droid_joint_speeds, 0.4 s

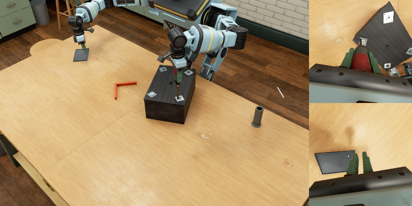R joints 109 64 -81 80 -86 86 -134, 545 -453 85, 0 16 -99, 52 85 13, 13. L joints 143 52 -97 80 -78 104 -1, 558 376 290, 0 0 -100, -50 -87 0, 36. Torso joints 362. Base. Camera 1449 1183 1210, -50 -55 -67, -70 71 -6

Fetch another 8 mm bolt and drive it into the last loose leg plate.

[-0.09, -0.04, -0.09, -0.21, -0.32, -0.10, -0.42, 0.79, 0.00, 0.01, 0.00, 0.01, 0.00, -0.01, 0.01, 0.99, 0.000, 0.000, 0.000, 0.000]
